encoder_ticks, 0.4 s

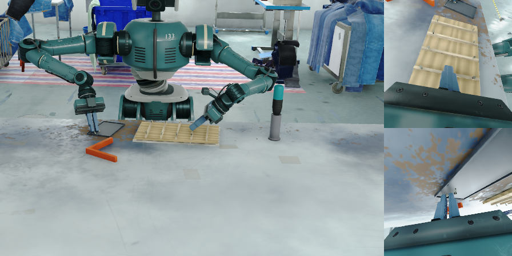R joints 84 71 -105 130 -136 48 -127, 444 -220 19, 57 26 -78, -41 91 0, 6. L joints 55 53 -59 95 -67 72 -67, 458 157 40, -8 -73 -68, -99 11 0, 0. Torso joints 260. Base. Camera 2244 73 705, -94 4 -35, 3 100 3
3006,2860,857,3530,504,2589,599,6,2677,2653,1376,3124,1284,2868,1285,0,260,0,0,2048

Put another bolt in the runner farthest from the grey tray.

3081,2830,850,3547,588,2621,685,0,2691,2659,1381,3131,1289,2883,1299,0,254,0,0,2048
